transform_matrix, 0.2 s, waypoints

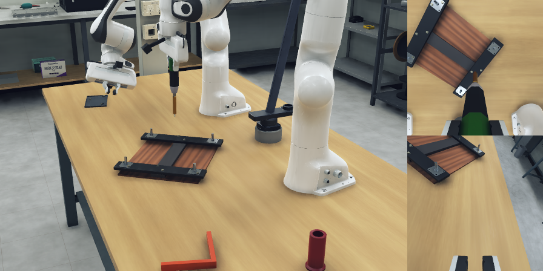R 495 -386 139, 24 73 -64, 95 -3 32, 16. L 342 -66 304, 3 -1 -100, 0 -100 1, 30. Camera 908 1616 789, -34 -86 -39, -93 38 -1
right matrix: -0.212 0.948 0.238 0.495 0.682 -0.031 0.731 -0.386 0.700 0.317 -0.640 0.139; gripper: 0.016
left matrix: 1.000 0.004 0.028 0.342 0.004 -1.000 -0.009 -0.066 0.028 0.009 -1.000 0.304; gripper: 0.030

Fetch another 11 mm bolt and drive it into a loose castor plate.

right matrix: -0.231 0.934 0.271 0.508 0.792 0.018 0.611 -0.435 0.566 0.356 -0.744 0.129; gripper: 0.009
left matrix: 1.000 0.001 0.017 0.299 0.001 -1.000 -0.003 -0.038 0.017 0.003 -1.000 0.294; gripper: 0.000
